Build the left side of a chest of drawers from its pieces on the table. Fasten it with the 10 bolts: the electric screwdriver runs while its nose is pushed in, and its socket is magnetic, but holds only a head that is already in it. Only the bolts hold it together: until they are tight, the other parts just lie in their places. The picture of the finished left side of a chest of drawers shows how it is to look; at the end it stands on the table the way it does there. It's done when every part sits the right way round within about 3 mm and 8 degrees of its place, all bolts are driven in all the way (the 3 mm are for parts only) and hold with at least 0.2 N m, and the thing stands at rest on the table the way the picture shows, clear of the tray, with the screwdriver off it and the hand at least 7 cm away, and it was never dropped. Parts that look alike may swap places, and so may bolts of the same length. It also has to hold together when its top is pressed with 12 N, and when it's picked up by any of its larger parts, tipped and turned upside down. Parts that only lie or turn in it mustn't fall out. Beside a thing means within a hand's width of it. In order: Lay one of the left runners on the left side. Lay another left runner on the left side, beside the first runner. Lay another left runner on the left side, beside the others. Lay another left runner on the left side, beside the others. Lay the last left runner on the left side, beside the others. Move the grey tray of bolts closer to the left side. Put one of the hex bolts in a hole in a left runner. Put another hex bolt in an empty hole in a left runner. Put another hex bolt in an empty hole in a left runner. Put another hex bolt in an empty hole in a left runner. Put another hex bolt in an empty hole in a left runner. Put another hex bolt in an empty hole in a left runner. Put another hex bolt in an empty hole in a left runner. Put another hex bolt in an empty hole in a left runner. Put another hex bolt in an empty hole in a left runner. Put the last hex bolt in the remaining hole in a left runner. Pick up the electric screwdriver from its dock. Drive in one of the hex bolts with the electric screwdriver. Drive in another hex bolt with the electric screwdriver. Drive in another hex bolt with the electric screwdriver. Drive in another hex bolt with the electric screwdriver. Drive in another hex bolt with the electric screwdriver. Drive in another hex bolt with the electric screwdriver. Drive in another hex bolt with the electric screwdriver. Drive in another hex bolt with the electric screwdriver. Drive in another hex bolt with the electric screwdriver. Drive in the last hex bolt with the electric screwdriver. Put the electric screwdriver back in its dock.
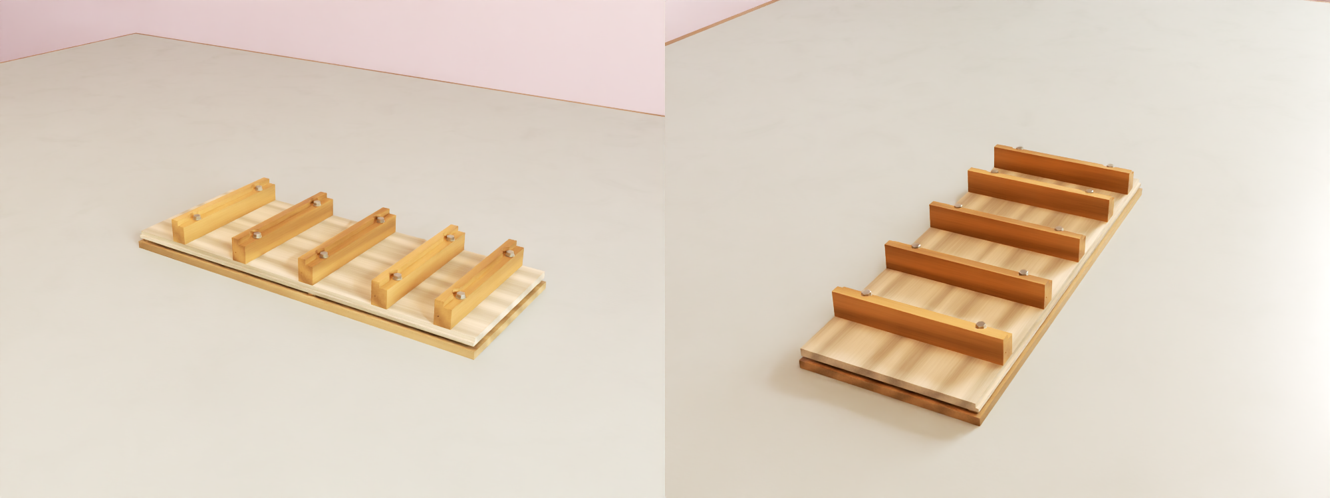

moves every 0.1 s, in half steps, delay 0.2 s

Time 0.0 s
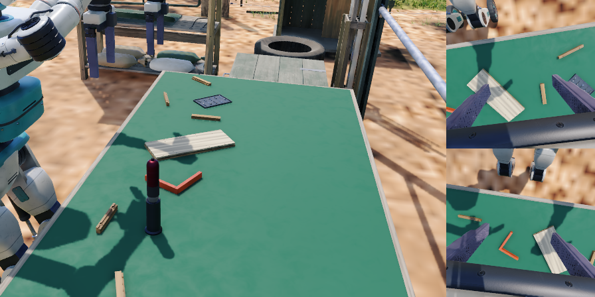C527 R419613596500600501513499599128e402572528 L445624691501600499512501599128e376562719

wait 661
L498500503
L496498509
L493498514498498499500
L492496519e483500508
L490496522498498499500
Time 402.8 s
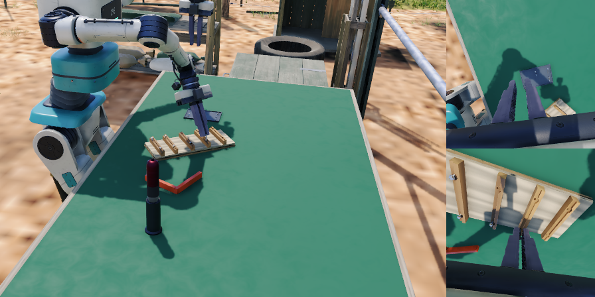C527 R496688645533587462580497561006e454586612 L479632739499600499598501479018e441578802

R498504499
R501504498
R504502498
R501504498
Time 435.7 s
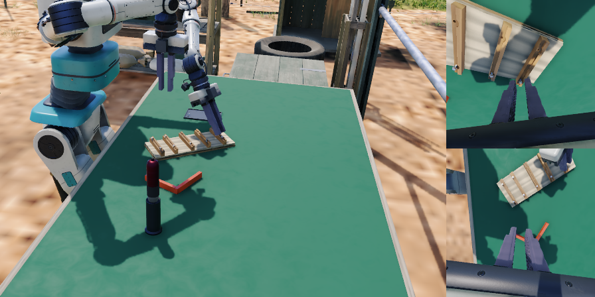C527 R464631609500600501597500477018e409567558 L510686652543586472554501584018e469595736

L496472538507476519500
L494490544507472522500e499484504
L494500544507470522500
L493504543504470522500
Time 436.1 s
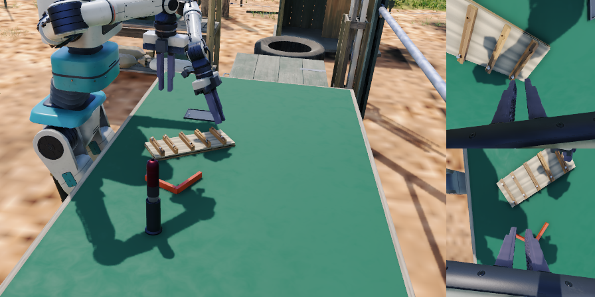C527 R464631609500600501597500477018e409567558 L509679659536591481540503592018e469590738

L492506545503470524500
L493508543502470523500
L492508540502470523500
L492506540500470522500
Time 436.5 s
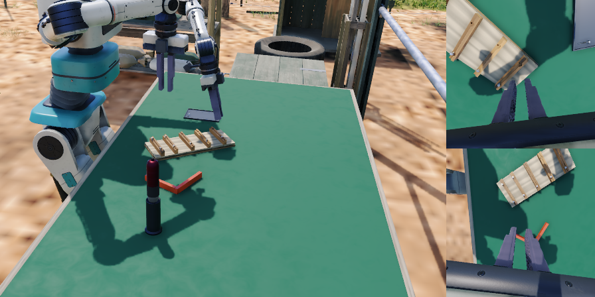C527 R464631609500600501597500477018e409567558 L507680668523597491517505598018e469590741

L493504539499470523500
L493504539497470522500
L493506536496470521500
L494504537493470522500e498508528
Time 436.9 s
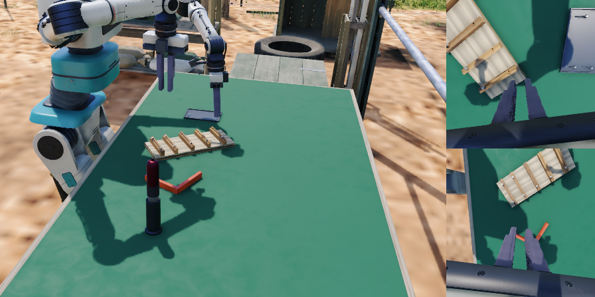C527 R464631609500600501597500477018e409567558 L505681677507600494493507600018e469592745

Re502500501 L494504537493470522500
L494504537491470521500e495510535
Re499506502 L493504536491470521500
R500498500 L497496534491470518500e494508542
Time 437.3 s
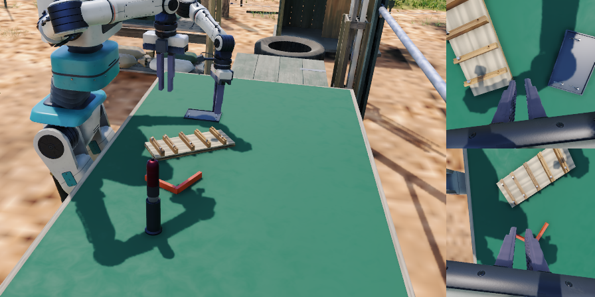C527 R464632609500600501597500477018e409566558 L503682685493599489469508595018e469595752

Re502506501 L494502534489470519500
L499496531486470517500
L496504531486470517500
L495508533486470517500
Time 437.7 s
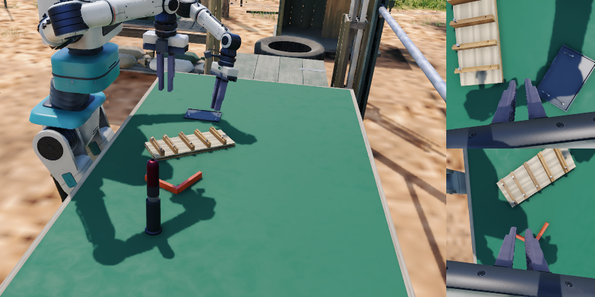C527 R464631609501600501597500477018e408568558 L503681693483596477446510584018e467597761

L499502533484470516500
L499500533483470515500
L498502532482470512500
L499502531482470512500
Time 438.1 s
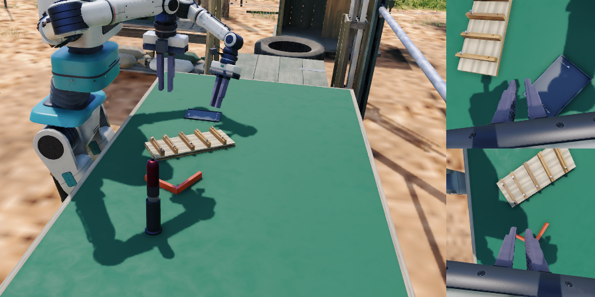C527 R464631609500600501597500477018e409567558 L502682700478590462427511567018e464601772

L499500531482470512500
L500500532481470511500
L500502532480470508500
L501506527480470508500
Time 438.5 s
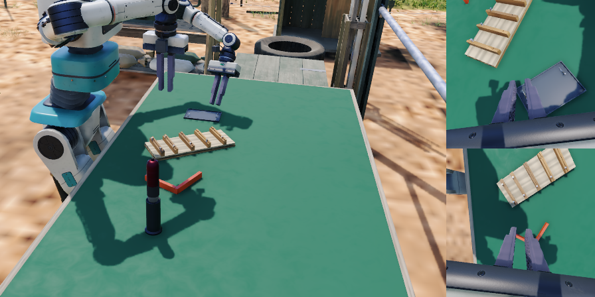C527 R464631609500600501597500477018e409567558 L502682707481581445412512547018e457605784

L504508519480470508500
L506516513479470506500
L506522506481472504500
L506524499483476503500
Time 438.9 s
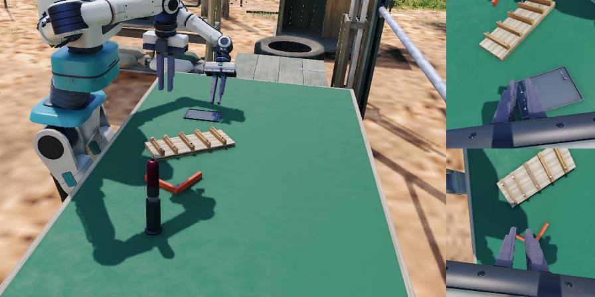C527 R464631609500600501597500477018e409567558 L503683712492571430403512523018e449609794

L507526493486480503500
L504524491489484502500
L502520489490488501500
L502514494494492498500
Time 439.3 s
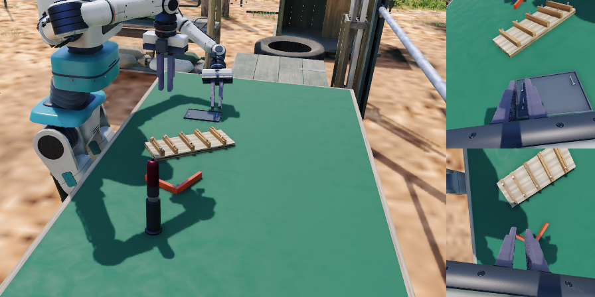C527 R464631609500600501597500477018e409567558 L504689712503562422401510505018e443615797

L501510498498494499500
L501504498
hold
hold
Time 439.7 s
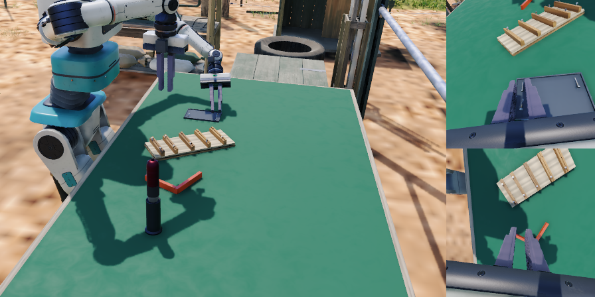C527 R464631609500600501597500477018e409567558 L504692711508559420401511498018e441618798

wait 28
L500500500499500502493
L501504496
L500510493
L501514491
L500514493
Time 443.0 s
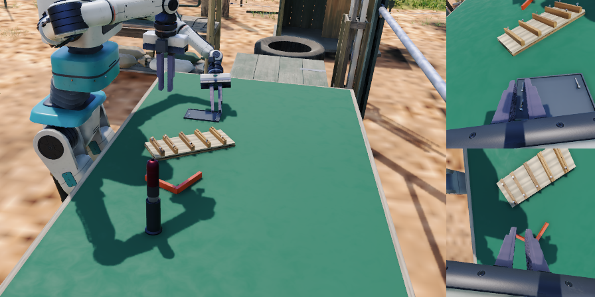C527 R464631609500600501597500477018e409567558 L504692710507559419401510498018e441619797

L499512494
L499508497
L498504499
L496502502
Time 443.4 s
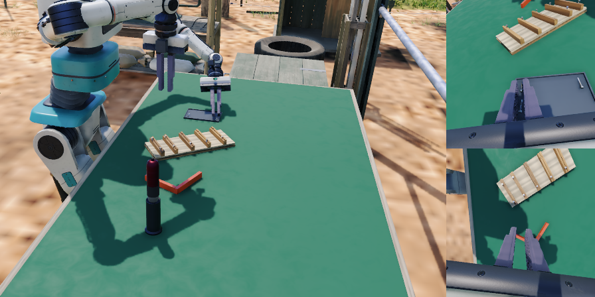C527 R464631609500600501597500477018e409567558 L504695708507559419401510498011e442621796

hold
L497500501
L496500499
hold
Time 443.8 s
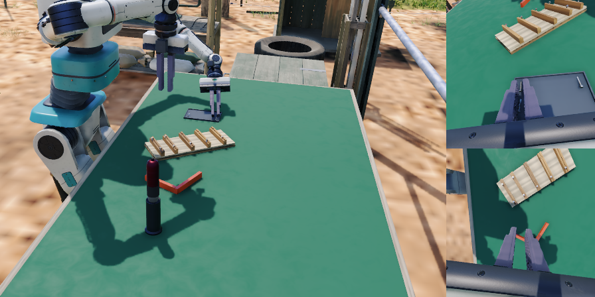C527 R464631609500600501597500477018e409567558 L504696709507559419401510498011e442621796

L497502501
L499502502499500504500
L500502500500500507500
L501502498501500510500
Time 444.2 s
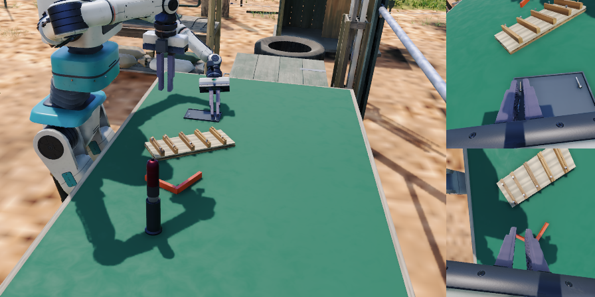C527 R464631609500600501597500477018e409567558 L503696709507559419401510498011e441621796

L502502501499500512500
L503502499501500510500
L501502498501500506500
hold
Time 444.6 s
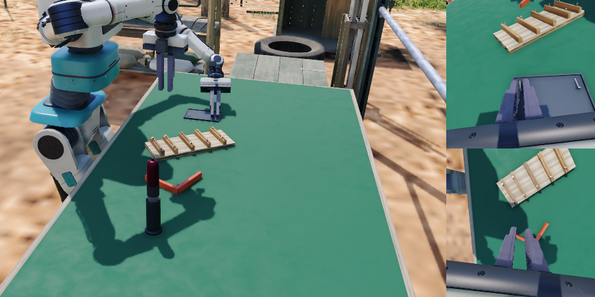C527 R464631609500600501597500477018e409567558 L503696709503559419400503498011e443621794

hold
L500500500500500500489
hold
hold
hold
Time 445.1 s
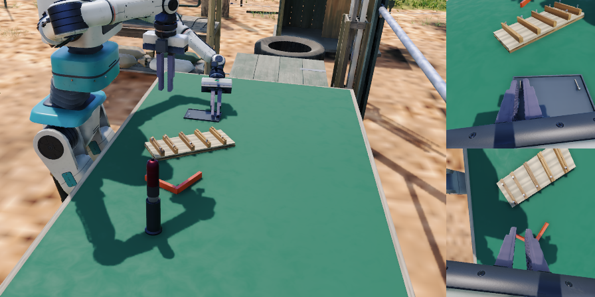C527 R464631609500600501597500477018e409567558 L504697709502559419400500498011e444621793

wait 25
L499500502500502500500
L499496502502504501500
L499488502504506501500
L496478502510510499500
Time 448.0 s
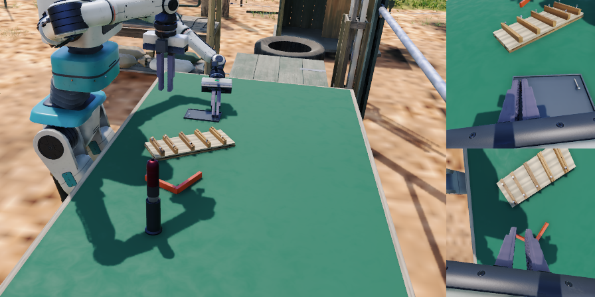C527 R464631609500600501597500477018e409567558 L503697709501559420400500499006e444621793

L494470501513516499500
L496464499517522499500
L495462497520526499500
L494466491522526496500
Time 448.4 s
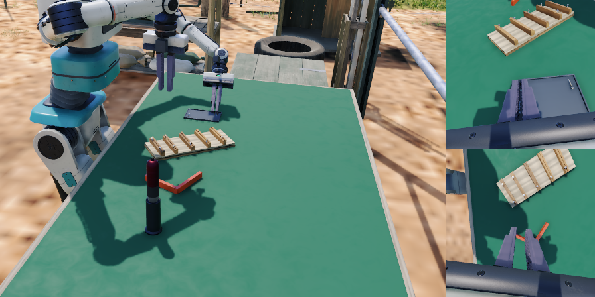C527 R464631609500600501597500477018e409567558 L502691709494566425400500509006e446617793

L493474488523528494500
L493482486523528494500
L494488484522528493500
L494494479520528492500e531472458
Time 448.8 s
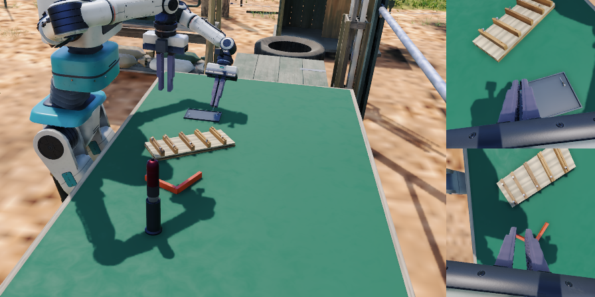C527 R464631609500600500597500477018e409567558 L501684707482578440404501530006e453609788

L494496477521528490500
L494498477521528490500
L493498474519526489500
L495498475519526486500
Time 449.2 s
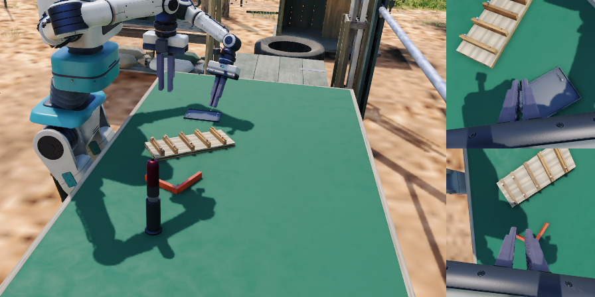C527 R464631609500600500597500477018e409567558 L500683702476588458413500549006e460604779

L495496475517528485500
L497496476517528485500
L498496474516528484500
L499496473514528483500
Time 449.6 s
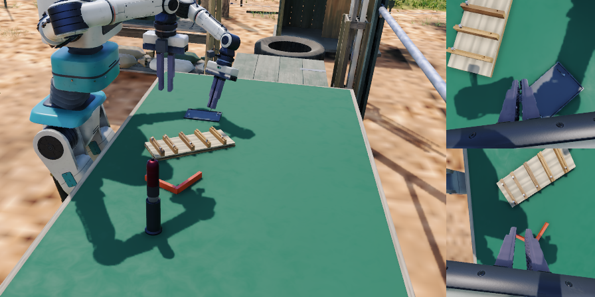C527 R464631609500600500597500477018e409567558 L498683697479595476425500567006e465599769

L498496474515528481500
L497494472515528481500e509472458
L497494472512526482500
L500496471511526481500
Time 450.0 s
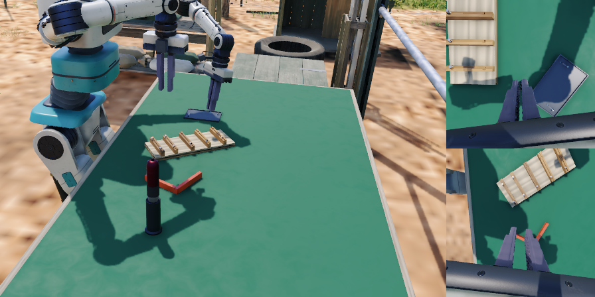C527 R464631609500600500597500477018e409567558 L498682691488599491442501581006e468595760

L502496472511528481500
L501494469509528479500
L501494469507528478500
L501492469507528478500
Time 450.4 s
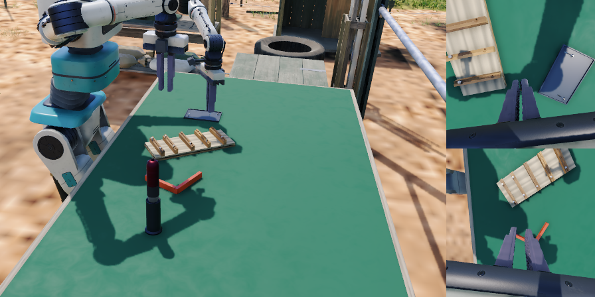C527 R464631609500600500597500477018e409567558 L498681685502600501460500592006e469591751

L500492468506526477500
L500494468504526476500e498478474
L501496469503528478500
L502498472503528478500
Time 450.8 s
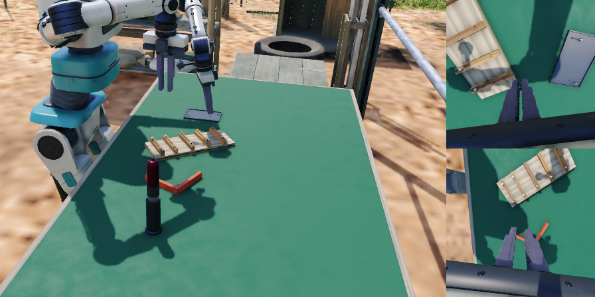C527 R464631609500600501597500477018e409567558 L498679678520598503481501598006e469587745

L502502472502526479500
L504510476499526480500
L503516481499524480500
L503522488498520482500
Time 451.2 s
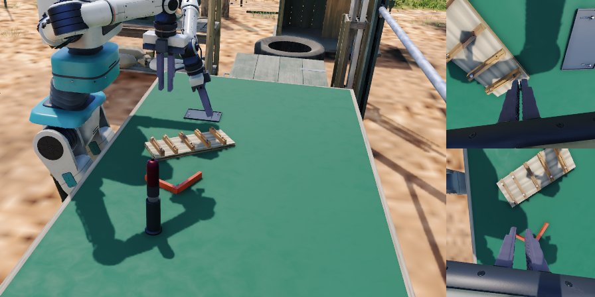C527 R464631609500600501597500477018e409567558 L499680672537593499502501600006e469584740

L503524492497516486500
L502526497498514489500
L503522499498510492500e501508498
L500514500498506496500
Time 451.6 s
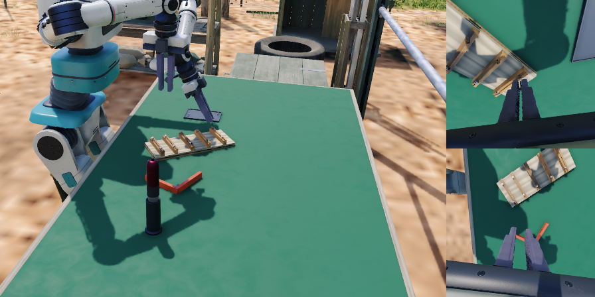C527 R464631609500600501597500477018e409567558 L500685669547588491517501599006e469586739

L498508499499504497500
hold
hold
hold
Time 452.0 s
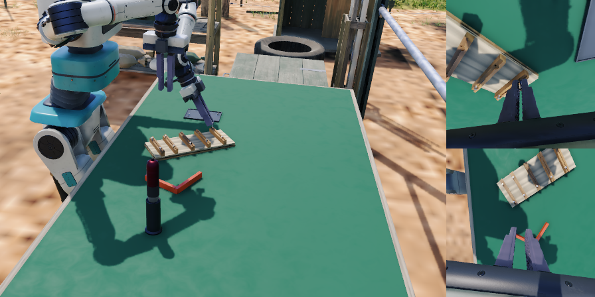C527 R464631609500600501597500477018e409567558 L500688669550586488521501598006e469588739

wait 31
L500502500
L499504502
L497504501
L498504499
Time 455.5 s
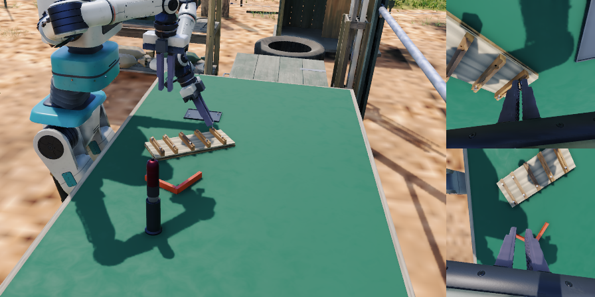C527 R464631609500600501597500477018e409567558 L500688669550586489521501598006e469588739

hold
L500504500
L500504500
L501504498
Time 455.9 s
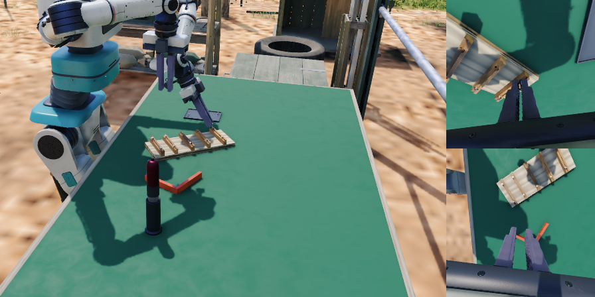C527 R464631609500600501597500477018e409567558 L499688669550586489521501598006e469589739

hold
L500504500
L500506500
hold
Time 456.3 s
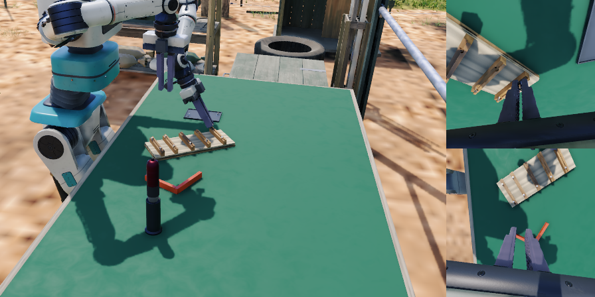C527 R464631609500600501597500477018e409567558 L500689669550586489521501598006e469589739

L500500500
hold
hold
hold
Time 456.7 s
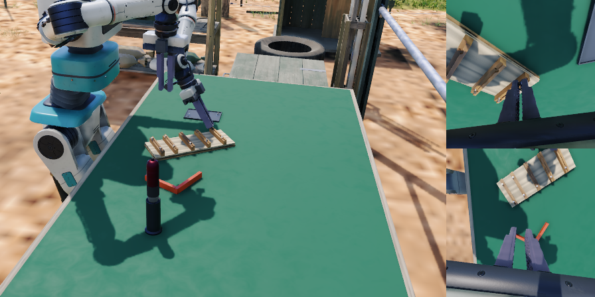C527 R464631609500600501597500477018e409567558 L500690669550586489521501598006e469590739

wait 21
L500504500
L500510500500500500514
L500510500500500500512
hold
hold
